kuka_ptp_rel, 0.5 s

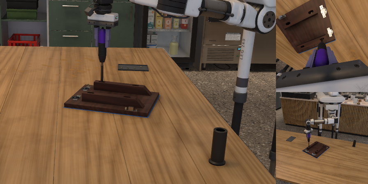R joints 1 100 90 85 80 91 57, 655 -394 204, -1 0 -100, 61 -79 -1, 31. Torso joints 631. Base. Camera 1482 1165 591, -51 -80 -31, -85 53 5

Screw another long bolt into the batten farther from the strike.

PTP_REL {A1 -0.09, A2 -0.30, A3 0.27, A4 0.31, A5 0.28, A6 -0.35, A7 -0.16}
GRIP(0.3)
